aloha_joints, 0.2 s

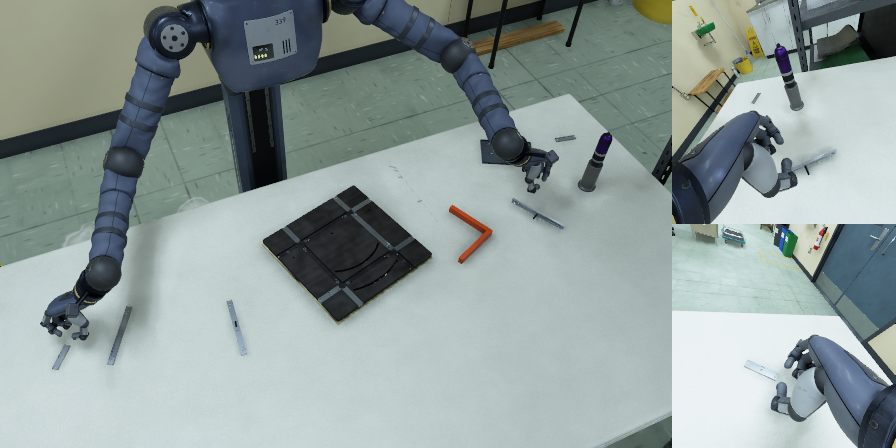R joints 19 35 6 64 -10 -86 114, 462 -658 30, 25 -18 -95, -59 -81 0, 13, tips 17 27 106, 17 67 108, 7 44 74, -10 40 66, -21 39 60. L joints 44 48 -46 70 22 -97 133, 565 548 106, 28 14 -95, 44 -90 -1, 13, tips 17 -27 107, 17 -66 108, 6 -43 74, -9 -40 66, -21 -39 60. Torso joints 736. Base. Camera 1427 -424 1369, -58 27 -77, 41 91 0
[0.764, 0.845, -0.803, 1.222, 0.377, -1.684, 2.318, 0.13, 0.017, -0.027, 0.107, 0.017, -0.066, 0.108, 0.006, -0.043, 0.074, -0.009, -0.040, 0.066, -0.021, -0.039, 0.060, 0.329, 0.612, 0.113, 1.113, -0.175, -1.509, 1.989, 0.13, 0.017, 0.027, 0.106, 0.017, 0.067, 0.108, 0.007, 0.044, 0.074, -0.010, 0.040, 0.066, -0.021, 0.039, 0.060, 0.736, 0.000, 0.000, 0.000]

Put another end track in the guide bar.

[0.764, 0.845, -0.803, 1.221, 0.377, -1.684, 2.318, 0.13, 0.017, -0.027, 0.107, 0.017, -0.066, 0.108, 0.006, -0.043, 0.074, -0.009, -0.040, 0.066, -0.021, -0.039, 0.060, 0.347, 0.612, 0.101, 1.080, -0.188, -1.493, 1.994, 0.14, 0.017, 0.028, 0.106, 0.017, 0.067, 0.108, 0.007, 0.044, 0.074, -0.010, 0.040, 0.065, -0.021, 0.039, 0.060, 0.736, 0.000, 0.000, 0.000]
